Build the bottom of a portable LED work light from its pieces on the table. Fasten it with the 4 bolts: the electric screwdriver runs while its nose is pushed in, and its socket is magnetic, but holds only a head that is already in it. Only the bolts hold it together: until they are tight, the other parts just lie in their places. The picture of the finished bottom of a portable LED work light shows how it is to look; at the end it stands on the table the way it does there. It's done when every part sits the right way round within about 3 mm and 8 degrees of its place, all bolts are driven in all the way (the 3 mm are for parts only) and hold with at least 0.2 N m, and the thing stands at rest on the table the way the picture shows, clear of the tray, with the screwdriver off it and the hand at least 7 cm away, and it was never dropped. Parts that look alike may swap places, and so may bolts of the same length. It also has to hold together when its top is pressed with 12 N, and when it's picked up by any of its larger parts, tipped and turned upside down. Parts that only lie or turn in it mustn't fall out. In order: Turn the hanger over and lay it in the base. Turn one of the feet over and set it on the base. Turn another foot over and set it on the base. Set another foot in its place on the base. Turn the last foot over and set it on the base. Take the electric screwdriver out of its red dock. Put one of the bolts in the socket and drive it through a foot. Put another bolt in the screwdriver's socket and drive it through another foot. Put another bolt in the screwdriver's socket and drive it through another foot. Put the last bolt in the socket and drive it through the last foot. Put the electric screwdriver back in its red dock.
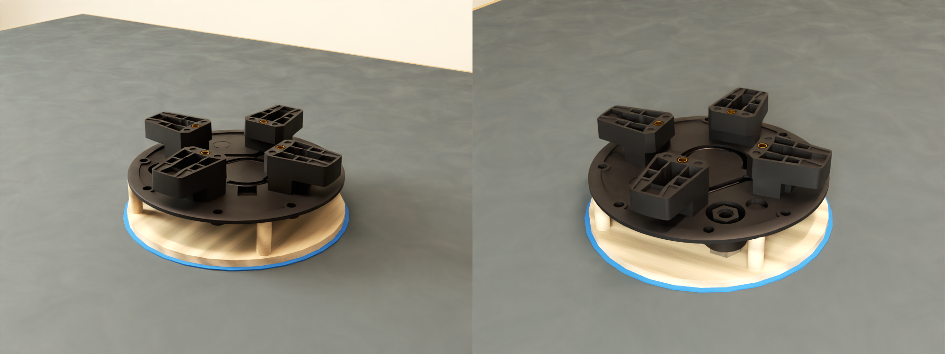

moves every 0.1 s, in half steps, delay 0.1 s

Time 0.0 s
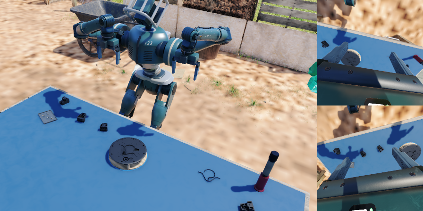C536 R446655568500600501587500450110e399633617 L547654534500600500587500451110e600615584

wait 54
B501501500
B503504500
B506509500
B509514500
B512518500
B515522500
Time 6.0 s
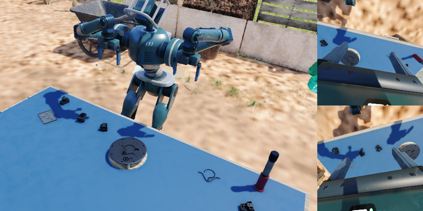C536 R448655565500600500587500450110e401633613 L548654530500600500587500451110e602615580

B518526500
B520529500
B521531500
B523533500
B524535501
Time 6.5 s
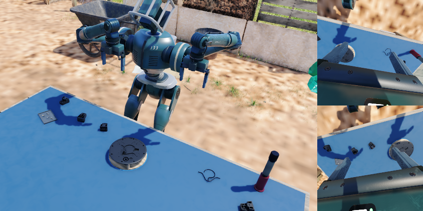C536 R456655548500600500587500450110e409633597 L556654514500600500587500451110e610615564

B525537501
B525537500
B525537500
B524536500
B524535500
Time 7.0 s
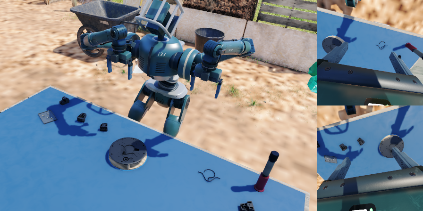C536 R466655526500600501587500450110e420633575 L567654492500600500587500451110e621615543

B523533500
B521530500
B518527500
B516524500
B514521500
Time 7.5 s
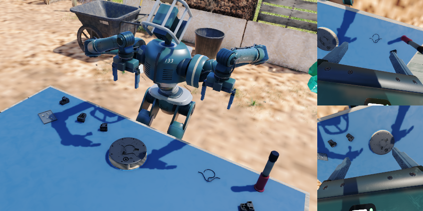C536 R476655507500600501587500450110e429633556 L576654473500600500587500451110e630615523

B511516500
B508512500
B505507500
hold
hold
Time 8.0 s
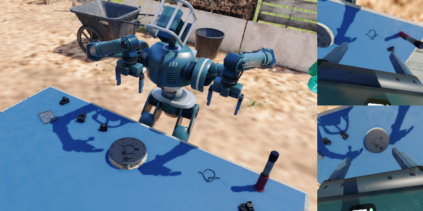C536 R480655498500600501587500450110e433633547 L581654464500600500587500451110e634615515

hold
hold
hold
hold
hold
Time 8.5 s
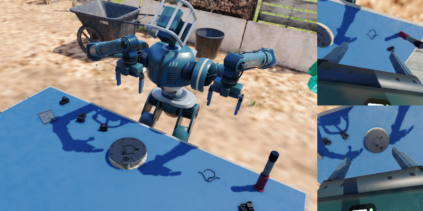C536 R480655498500600501587500450110e433633547 L581654464500600500587500451110e634615515

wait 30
L499500497499500502500
L497502494495502504500
L497504489493504508500e506504506
L494504485491504508500
L492502482488504509500e508504509
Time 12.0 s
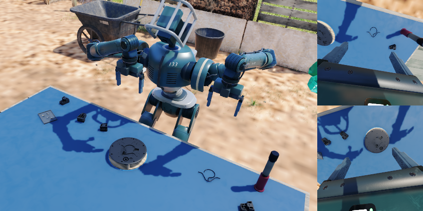C536 R480655498500600501587500450110e433633547 L580654463496600496586501449110e635616515

L491504479486506513500e512506511
L489502475482508515500e514510512
L486502472478508518500e516516512
L485500466478508519500e518518513
L483496465475512520500e518518513
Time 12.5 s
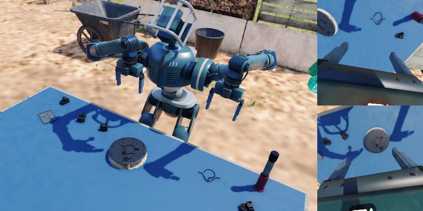C536 R480655498500600501587500450110e433633547 L577655456482596481582504443110e639618518

L482492462470514520500e519520515
L479488460467514522500e519524515
L476482461464514523500e520528514
L475476463461514524500e521528512
L472470464458516525500e521530512
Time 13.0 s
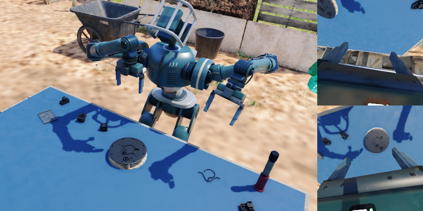C536 R480655498500600501587500450110e433633547 L571651445459581457573501432110e644624521

L470462464454518524500e517534510
L470454467449516524500e517536507
L473444471447514525500
L475436475444514526500
L480426475441512524500
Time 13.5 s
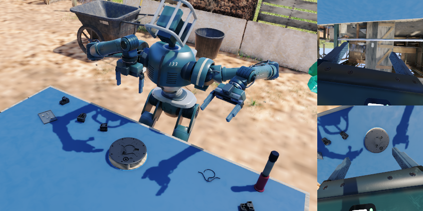C536 R480655499500600500587500450110e433633547 L563639436436542436564483425110e649634523

L488416477434506523500
L498406483429504524500e507540492
L505400491425502522500e504552481
L507400499423502518500e498548476
L505410512425502515500e494540474
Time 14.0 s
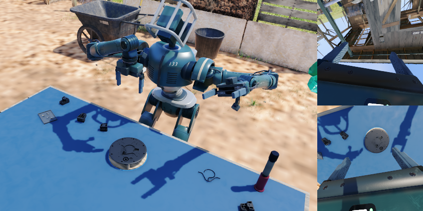C536 R480655498500600501587500450110e433633547 L562614432429483432566451443110e651646521

L501422523428504510500e492534470
L491436536431508504500e489528466
L480450548432512498500
L467470559433514492500
L454488568435518489500
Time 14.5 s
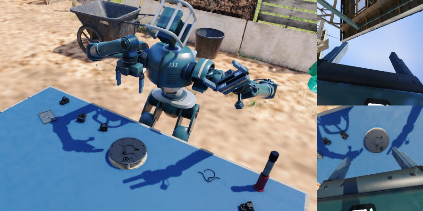C536 R480655498500600501587500450110e434633547 L559596442426443465566427481110e648654513

L449504574436522482500
L445524577436524475500e478506462
L443542576437524469500e478496467
L443560571440524464500e478488469
Re503506499 L448578563445524460500e477486471
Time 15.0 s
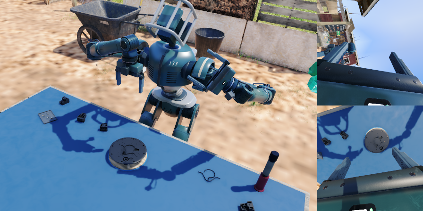C536 R480655498500600501587500450110e433632547 L544602462412455515547414517110e643656503

L457592552448524454500
L461606549439526440500e473468471
L467624541434528430500
L488630521441522430500e475458479
L511610497456514436500
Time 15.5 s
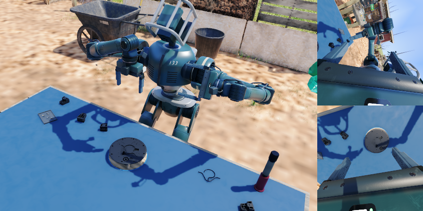C536 R480655499500600500587500450110e433632547 L535628473411512544515416552110e637651496

L528592484461508439500e484464491
L538584473465504441500e484460496
L548570468469502441500
L558554462471498442500e487464499
L565540459473496446500
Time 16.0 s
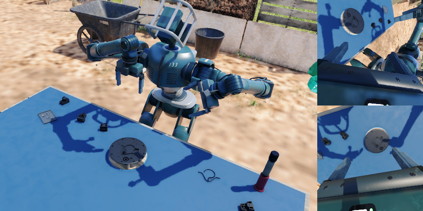C536 R480655498500600501587500450110e433633547 L545651467437570534476441577110e632642494

L569526463476492449500e494464506
L568516465478490453500
L566506468481490457500e495470509
L562498471485488462500
L558492475485488469500e497476510
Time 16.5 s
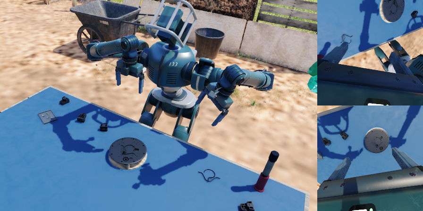C536 R480655498500600501587500450110e433633547 L564656457473595513450475583110e631633495

L552490481488488473500
L546488487490490476500
L538490489493492480500e500484509
L530490492493492484500
L522490494495494488500
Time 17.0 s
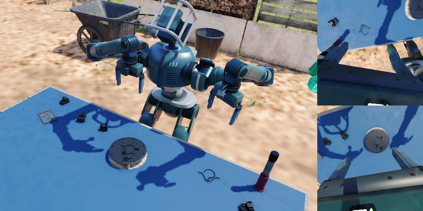C536 R480655498500600501587500450110e433633547 L577653452495600502438495578110e631628498

L514496496498496492500
L508498498
hold
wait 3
L500502500500500500468
L500516500
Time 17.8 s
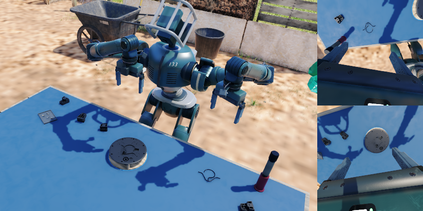C536 R480655498500600501587500450110e433633547 L580652452500600500436500577110e630627498

L497536501
L497560501e515546490
L498582499
L501598498
L501602503
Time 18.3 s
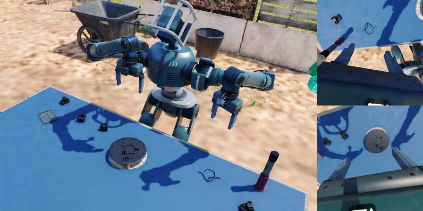C536 R480655498500600501587500450110e433633547 L579665452500600500436500577078e633636497

L501602503
L503600499
L503600499e513546505
L500600500
L498600499
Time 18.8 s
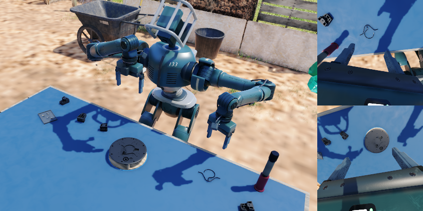C536 R480655498500600501587500450110e433633547 L580693452500600500436500577078e638648498

L498598499
L499600497497500501500
L501602498e497520494
L499600502
L498598503
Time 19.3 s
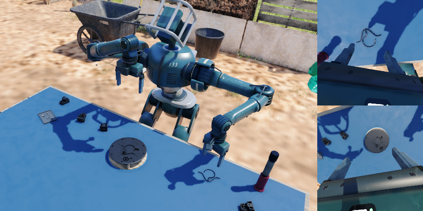C536 R480655498500600500587500450110e433633547 L580721452500600500436500577078e638654497

L499580502e489514487
Re497494501 L502558501500500500500
L503532499e494508494
Re497496501
Le503510502
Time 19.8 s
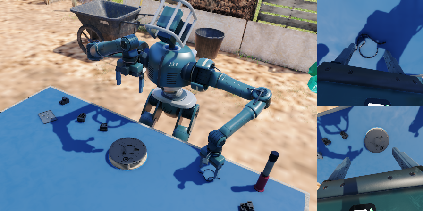C536 R480655498500600500587500450110e434633547 L580740452500600499436501577078e635656494

hold
hold
hold
hold
hold
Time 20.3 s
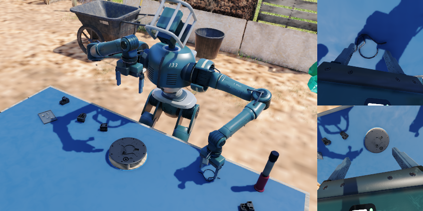C536 R480655498500600501587500450110e434633547 L580740452500600499436500577078e635657494

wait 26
L500502500
L503506499
L505508498500502500500
L508508498
L507508499500502500500e504510505
Re499496502 L504508500500502500500
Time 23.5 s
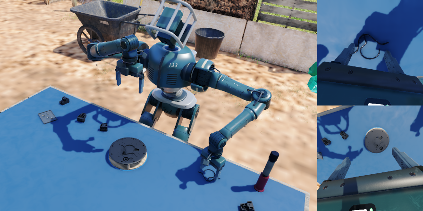C536 R480655498500600501587500450110e434633547 L581742452500600499437500577078e635658494

L503508499500502500500e502508501
L503510499
L502512501
L500510500
L502510501
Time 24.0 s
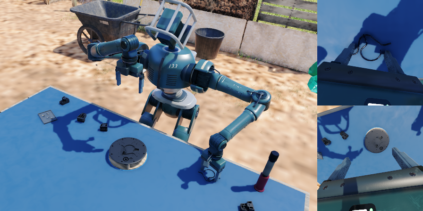C536 R480655498500600501587500450110e434633547 L581744452500600499438500578078e636659494

R500500500 L500500500
hold
hold
hold
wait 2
L500500500500500500478
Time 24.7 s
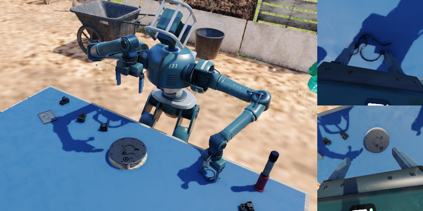C536 R480655499500600501587500450110e434633547 L581745452500600500438500578078e636659494

hold
hold
hold
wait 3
L502500501500500500490
hold
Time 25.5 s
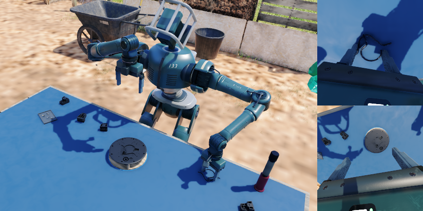C536 R480655499500600501587500450110e434633547 L581745452500600500438500578064e636659494

L500500500
hold
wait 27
R500502500498502499468 L500496500
R499508502497508494500e485498514 L500478500
R498516503493514484500e468498528 L499456502
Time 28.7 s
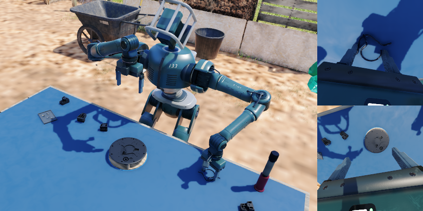C536 R480655498500600500586500450105e434634548 L582744452500600500438500578064e636659494

R498526503489522475500e452504544 L490432506502498504500
R497534505486530467500 L475418511506496510500
R496536507488532461500e437542550 L449428526513490521500
R494536506490532460500 L425444538522486531500
R495536504491532458500 L410458546526484535500
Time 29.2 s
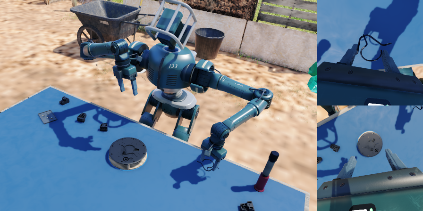C536 R480662500524596488570474433078e421638559 L576727455491600504435491575064e639658498

R498536503494532458500e454574550 L403468549528482536500
R497534505497530457500 L402468548529482537500
R496534507498528455500 L403468546531482538500
R496532507499528453500 L402466548534482538500
R494532506501526454500 L402466548535484536500
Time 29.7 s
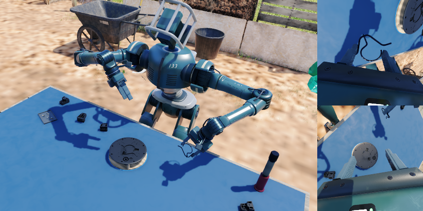C536 R479672501554579471531450419078e408657574 L550717468456587525434451557064e636657495

R494532506502522453500 L404462544535486536500
R493532508504520452500 L406460544535486536500
R493532508507520451500 L406460544536486534500
R493532508507518451500 L408462545539488533500
R491530508508514449500 L409462543539490533500
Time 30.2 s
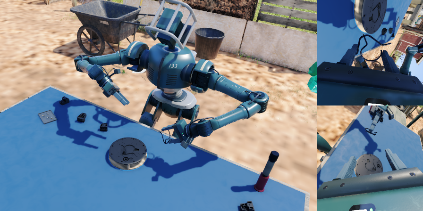C536 R477681503576550459488448415078e404673591 L524706480428556541450417526064e629659488

R491528508508512449500 L409460543539492533500
R492530507509510448500 L411462544539494533500e451534468
R496530507511506449500 L414466546538494531500
R506528501509504452500 L414470546534496526500
R520524493508502458500 L421476542525498521500
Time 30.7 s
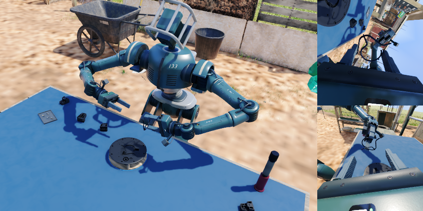C536 R475689505587514452458470414078e407689604 L499696493414515549477403490064e617667480

R530514487505500475500e518534485 L437486533514498512500
R532504484502500492500 L457496524
R521500491 L479500513
R506500497500500500500 L493502505500500500500
R500500500
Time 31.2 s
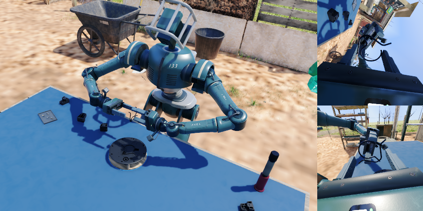C536 R481692502588498452452482414078e411697601 L484692501413500549487403478064e605675476

hold
hold
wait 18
R506498497
R513496493501498498500
R516494493
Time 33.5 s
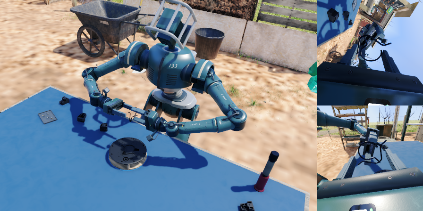C536 R482692502588498452452482414078e411697600 L484692501413500550487403478064e605675476

R515494494
R509496496
hold
R500500500
R500500500500500500478
